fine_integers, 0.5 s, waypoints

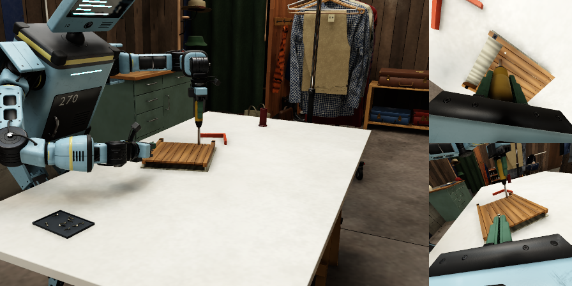R 502 -48 873, -3 99 -15, 100 3 0, 2. L 528 267 932, 0 0 -100, 65 -76 0, 34. Base. Camera 1361 -1259 1328, -43 86 -29, 89 45 2
50220,-4811,87255,-12979,-13382,-11129,175,52799,26693,93153,-29477,-10841,-43,3399,0,0,0

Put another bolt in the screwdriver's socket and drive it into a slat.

50253,-4840,87202,-12991,-13384,-11112,39,52760,26618,92653,-29573,-10846,83,2453,0,-14,1
